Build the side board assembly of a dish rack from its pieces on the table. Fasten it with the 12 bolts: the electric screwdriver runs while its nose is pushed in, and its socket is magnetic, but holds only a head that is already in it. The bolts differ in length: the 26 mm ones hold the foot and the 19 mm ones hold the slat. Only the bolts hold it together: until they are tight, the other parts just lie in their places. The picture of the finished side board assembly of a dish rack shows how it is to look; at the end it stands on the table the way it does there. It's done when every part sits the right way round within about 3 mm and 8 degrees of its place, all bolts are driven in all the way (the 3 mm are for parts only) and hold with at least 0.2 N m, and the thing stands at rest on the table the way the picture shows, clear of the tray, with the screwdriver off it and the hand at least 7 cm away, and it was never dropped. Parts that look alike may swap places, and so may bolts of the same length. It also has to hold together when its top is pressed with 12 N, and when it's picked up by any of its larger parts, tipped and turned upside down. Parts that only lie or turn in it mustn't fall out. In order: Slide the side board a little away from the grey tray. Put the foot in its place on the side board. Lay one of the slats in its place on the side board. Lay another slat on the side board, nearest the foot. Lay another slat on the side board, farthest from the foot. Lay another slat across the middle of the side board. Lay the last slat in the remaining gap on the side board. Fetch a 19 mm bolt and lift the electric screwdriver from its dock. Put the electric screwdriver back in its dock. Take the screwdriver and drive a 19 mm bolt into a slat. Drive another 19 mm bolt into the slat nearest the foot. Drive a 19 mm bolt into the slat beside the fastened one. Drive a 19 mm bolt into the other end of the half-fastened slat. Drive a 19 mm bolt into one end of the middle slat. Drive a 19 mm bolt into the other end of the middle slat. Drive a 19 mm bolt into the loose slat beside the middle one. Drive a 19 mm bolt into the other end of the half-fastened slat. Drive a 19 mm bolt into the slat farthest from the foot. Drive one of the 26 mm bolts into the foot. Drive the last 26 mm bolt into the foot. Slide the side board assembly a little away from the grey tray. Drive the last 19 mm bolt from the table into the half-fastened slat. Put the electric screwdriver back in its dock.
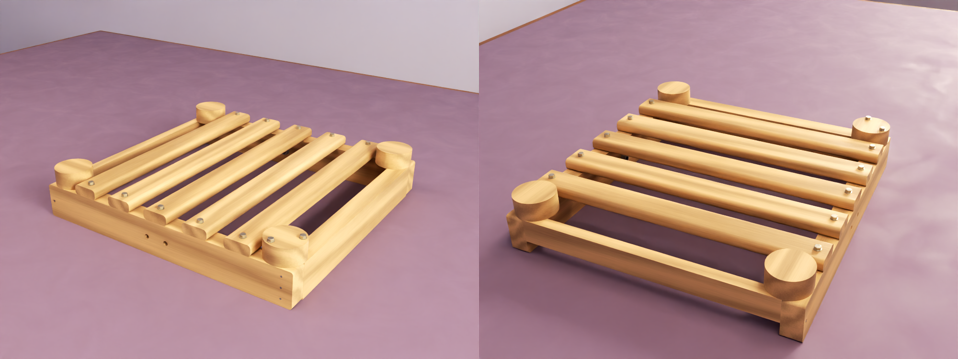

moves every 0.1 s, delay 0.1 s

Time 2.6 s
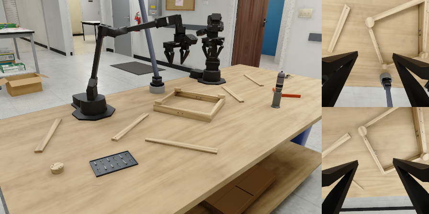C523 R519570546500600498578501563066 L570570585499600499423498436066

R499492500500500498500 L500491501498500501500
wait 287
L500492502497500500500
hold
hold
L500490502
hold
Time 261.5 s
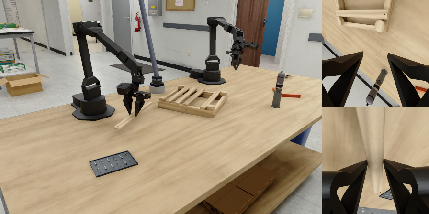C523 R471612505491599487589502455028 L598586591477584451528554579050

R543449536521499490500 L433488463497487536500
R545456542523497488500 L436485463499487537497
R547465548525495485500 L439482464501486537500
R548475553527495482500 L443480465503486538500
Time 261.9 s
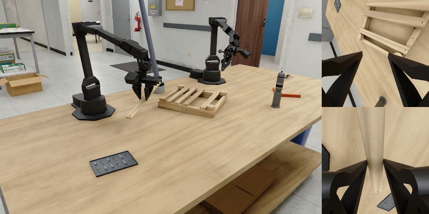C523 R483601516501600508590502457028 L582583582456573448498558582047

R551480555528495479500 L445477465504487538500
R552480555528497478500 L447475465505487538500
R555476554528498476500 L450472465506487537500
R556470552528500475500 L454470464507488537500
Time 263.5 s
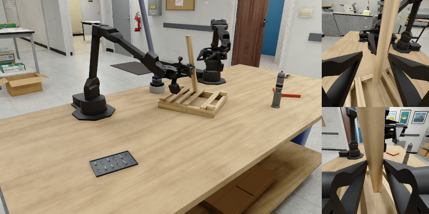C523 R542577553574506567567496426028 L550567556425524439437500577048

R511500495507505498500
hold
hold
hold
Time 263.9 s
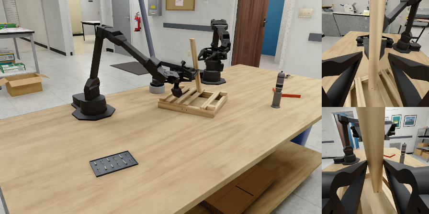C523 R544578552577502563563500423028 L550567556425524438437500577048

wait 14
R501494501
hold
hold
hold
hold
hold
hold
hold
hold
hold
hold
L498491497
L493493493
L488496489
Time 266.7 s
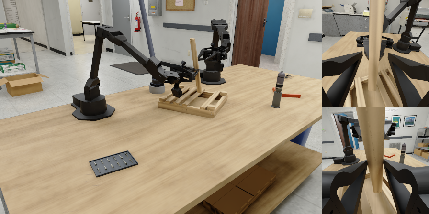C523 R544578552577502563563500423028 L550567556425524438437500577048

L482498484497500501500
L480498482
L482497484
L486495488498500501472
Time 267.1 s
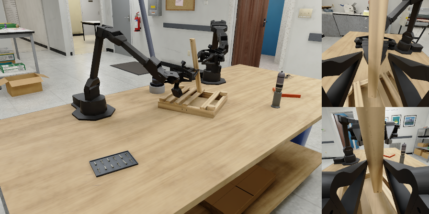C523 R544578552577502563563500423028 L545569551425524438437501577048

L491493492
hold
hold
hold
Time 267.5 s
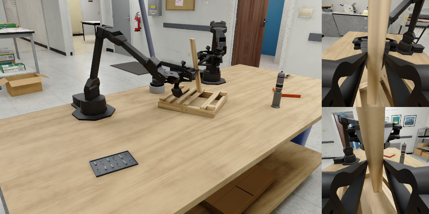C523 R544578552577502563563500423028 L543570550425523438437500577028

hold
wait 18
R501494501500500498518
hold
hold
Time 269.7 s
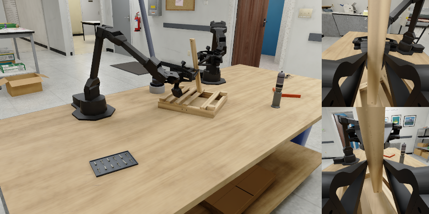C523 R544578552577502563563500423038 L543570550425524438437500577028

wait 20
L499490499
hold
hold
hold
hold
R499491500 L500487500497500501500
R493483497500500496500 L502477505495500501500
R486476493499500494500 L504469509494500501500
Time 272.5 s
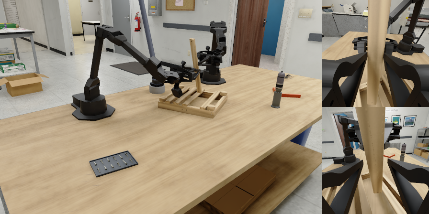C523 R544578552577502563563500423046 L543570550425523438437501578028

R476475486498499494500 L507468513495501501500
R468475483496498494500 L506467517496502501500
R462482485492496496500 L499467522499507500500
R459491491486494498500 L488474526504511497500
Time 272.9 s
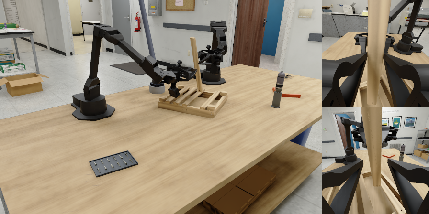C523 R537577547576502565565497424046 L544569552423524441439500579028

R458500499477491500500 L478489529512516493500
R459508503470488502500 L473500529518518488500
R460513503464487503500 L475511529522517482500
R461516497461487504500 L484526525526512478500
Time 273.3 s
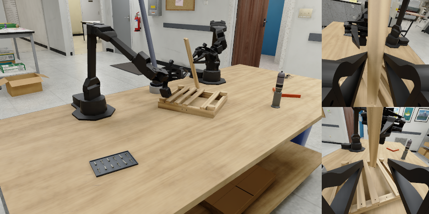C523 R525582547567524570574481435046 L536571561418541461453488587028

R462516489460488503500 L495534521526506474500
R464515481459488503500 L505537517526501472500
R466512473458490502500 L513538512524496471500
R469507465457490501500 L520538508522492470500
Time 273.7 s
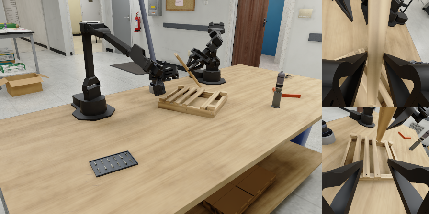C523 R514590543555557562584464459046 L536585567432572483451473583028

R471501458457491501500 L525538503519488469500
R473496452457492500500 L530537498516484469500
R475490446457493500500 L533535495512482469500
R477485441456494500500 L535533493509480469500
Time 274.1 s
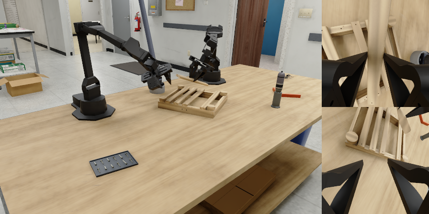C523 R504594530545581537589457486046 L544600568462592494430476568028

R478479437456494500500 L534530492506480471500
R480474435456494500500 L529527492504482474500
R482469435459495500500 L522526492501486480500
R485466440462496500500 L515525493500491486500
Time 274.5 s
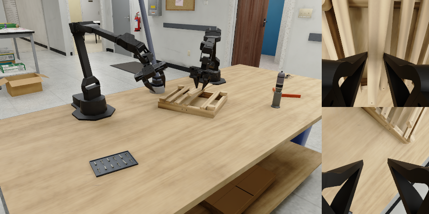C523 R497591512540592501591461512046 L555612567491600498414494550028

R488467452470497500500 L507522495
R492471465478498499500 L502518496
R496476479486499497500 L499513498
L499507499499500499500
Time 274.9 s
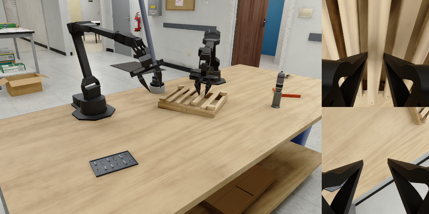C523 R493586500536591480592469523046 L557619566498600498411499547028

L498502499
hold
hold
hold
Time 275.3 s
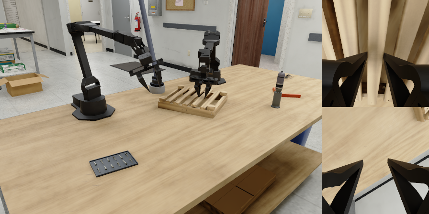C523 R493586499537590478592469524046 L557620566499600498411500546028

hold
hold
hold
hold
hold
hold
L499496499
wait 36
R501488497497500497503 L499494498
R499495492498499499500 L498491498497500501500
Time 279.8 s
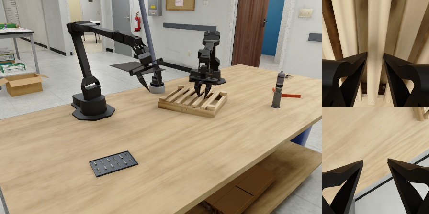C523 R493585499537590477592468524046 L557621566499600498411500547028

R497503485498499501494 L497488497497499502500
R491512472499498505500 L497487497
R485521461499497508486
R480526451500496510500
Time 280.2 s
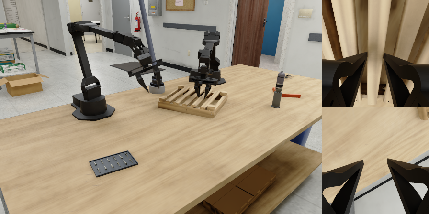C523 R491588494534591477592472527037 L557621566498600498411499546028

R477528446501495510495
R475530442503494510500
R475531441504494510495
R474532440505493509500
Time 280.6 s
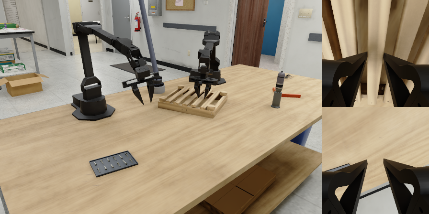C523 R484598478524595481593484533026 L557621566498600498411499546028

R474532440506493508495
R476532441507492507500
R479531442508492505495
R482529445508492504500
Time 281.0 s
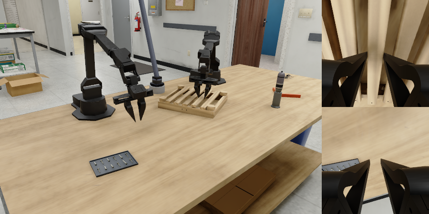C523 R476610461515598490591491541016 L557621566498600498411499546028

R484527448508492503496
R487525455507493502500
R489524463506494501500
R493521473
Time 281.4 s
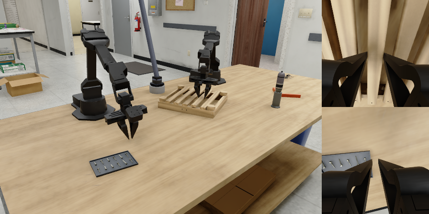C523 R470620446511599500587490548011 L557621566498600498411499546028

R497518481502498499500
R500513489
R501508494
hold
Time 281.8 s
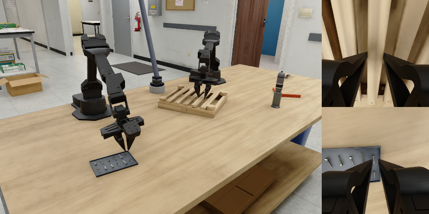C523 R469627442510599505586489550011 L557621566498600498411499546028

R501499496
hold
hold
hold
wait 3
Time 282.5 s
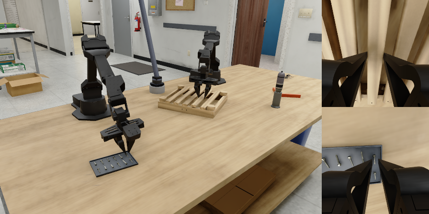C523 R469628441511599504586489550011 L557621566498600498411499546028

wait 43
L498487497
R501500497 L498490498
R500503496499499500500 L498494498496500502500
R500504496
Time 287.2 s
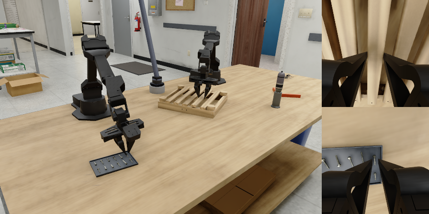C523 R469629441511599504586489550011 L556621566498600498411499546028

R500503496 L498493498
R500501495 L498490498
R500501495499499500500
R500500495499499500489
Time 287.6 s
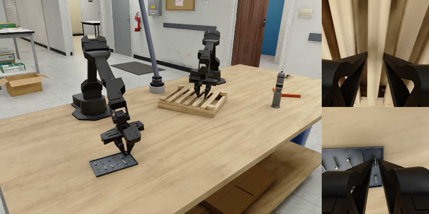C523 R469631441510599505585489551012 L556622566498600497411499546028

R500500495
hold
hold
hold
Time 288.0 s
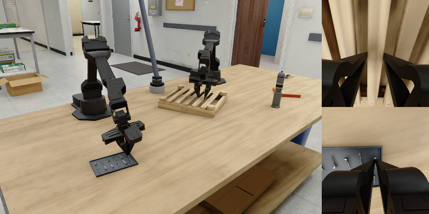C523 R469630441510599505585489552002 L556622566498600497411499546028

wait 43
L498490498498500501500
hold
hold
hold
hold
hold
hold
hold
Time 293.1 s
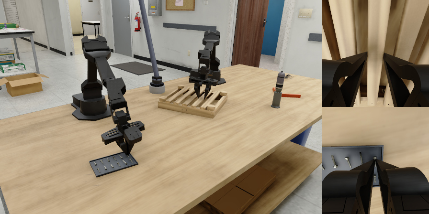C523 R469631441510599505585489552002 L556622566498600497411499546028

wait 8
R498500496499501500500
hold
hold
hold
hold
R498498496 L498490498498500501515
R501484496497500498500 L498490498498500501508
R505469495495500497500
R509458498495501496500
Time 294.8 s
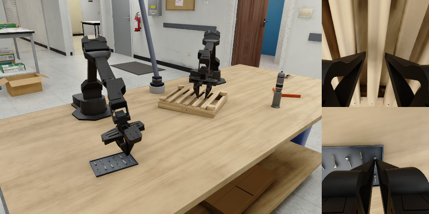C523 R469630441510599505585489552002 L556622566497600497411499546036

R515450502495502494500
R526447509497504491500
R536451517499507489500
R548455526502509486500
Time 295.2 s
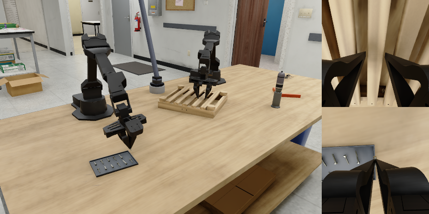C523 R474622444515599506586484548002 L556622566497600497411499546036

R558458533504511484500
R564463539506513483500
R565468542508514484500
R566474544510515485500
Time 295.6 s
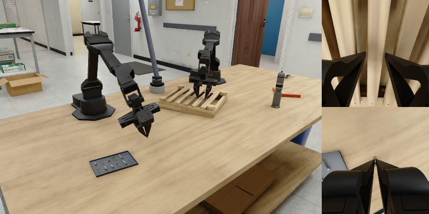C523 R492616455530595512589468533002 L556622566497600497411499546036

R566480546512515485500
R565485547515516487500
R564489549517516488500
R562486549519516489500
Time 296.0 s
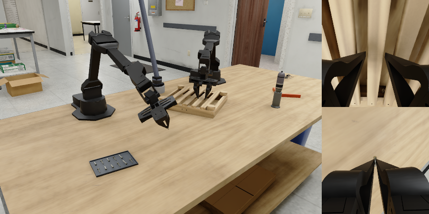C523 R511614469545587520587453510002 L556622566497600497411499546036

R560484549519515489500
R556481548519513490500
R551479545518512491500
R541481537516509493500
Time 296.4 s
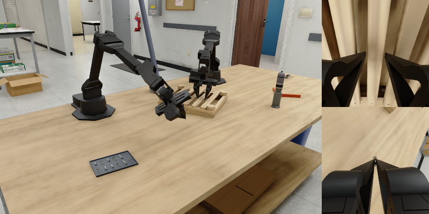C523 R528610484557577530582445486002 L556622566497600497411499546036

R531483527512507495500
R520487515
hold
R508490501500501497500
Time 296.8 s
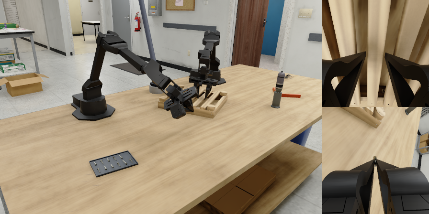C523 R535608491560572535580445475002 L556622566497600497411499546036

hold
hold
hold
hold
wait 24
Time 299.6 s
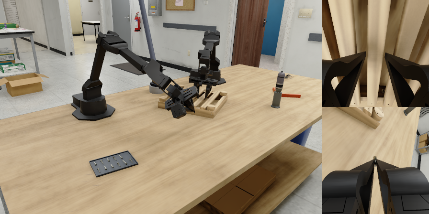C523 R535608491561571534579444475002 L556622566497600497411499546036

hold
hold
R504492499
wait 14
L498479497496500501500
L498464497494500502500
L499451496493500502500
L500438495491499503505
L503433493488498504500
L507437491484496505510
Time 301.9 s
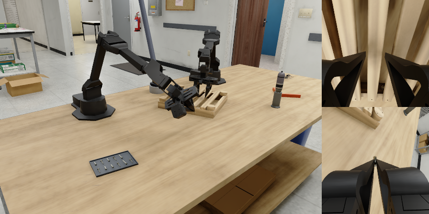C523 R535608491561571534579444475002 L556617566497600496411499546041

L514448488480493506500
L521459487477491508508
L529467486473489508500
L536470484470487509504
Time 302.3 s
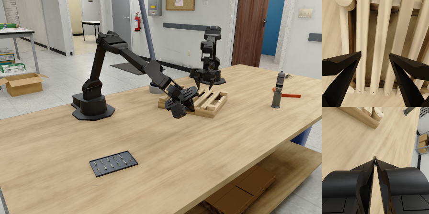C523 R535608491561571534579444475002 L560608563493598480408502540057

L543472483467485509500
L550474482465484509500
L556477483464483509500
L561479486464483508500
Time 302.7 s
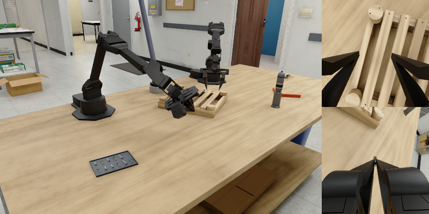C523 R535608491561571534579444475002 L574607558491587451403503523061

L566480490464483506500
L570479495465482505504
L572477500465483503500
L573475504465483501500
